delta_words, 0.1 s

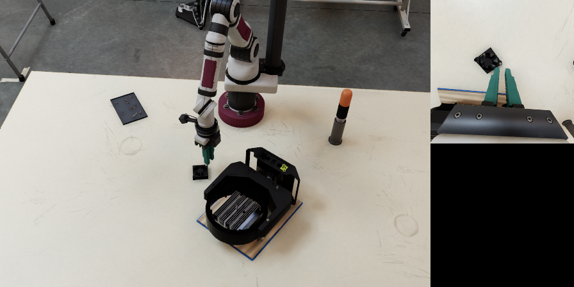R -26 1214 1060, 3 100 6, 58 -7 81, 12. Camera 1267, 0 73 68, 100 0 0

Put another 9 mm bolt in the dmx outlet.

R right 1 down 2 near 2 tipnear 3 ccw 6 tipleft 1
